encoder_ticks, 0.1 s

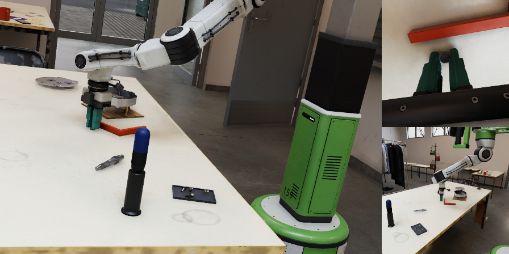R joints -42 60 105 83 -61 -73 -85, 770 -70 18, 0 0 -100, -58 81 0, 16. Torso joints 507. Base. Camera 1056 1662 553, -33 -90 -27, -94 30 17
1572,2735,3246,2987,1351,1216,1082,16,507,0,0,2048

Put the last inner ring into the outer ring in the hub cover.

1571,2740,3242,2998,1348,1207,1077,12,507,0,0,2048
